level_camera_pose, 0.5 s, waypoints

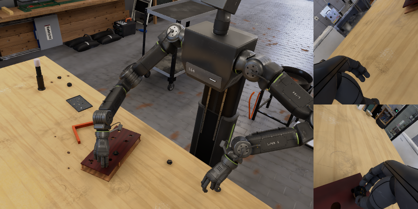R -156 961 906, -2 100 -2, 10 -2 -99, 17, tips 13 25 104, 20 55 105, 5 55 105, -8 34 52, -18 34 46. L 281 887 744, 1 100 0, 85 -1 53, 42, tips 13 -12 104, 20 -66 105, 5 -67 106, -9 -34 55, -18 -33 50. Base. Camera 1787, 4 57 82, 100 -8 0
R461740477498600498510498401017t500500500i500500500m500500500r500500500l500500500 L570722436501600500585499553042t500500500i500500500m500500500r500500500l500500500 B500500500

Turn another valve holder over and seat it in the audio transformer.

R461742476498600498510498401002t500504500i499498500m500498499
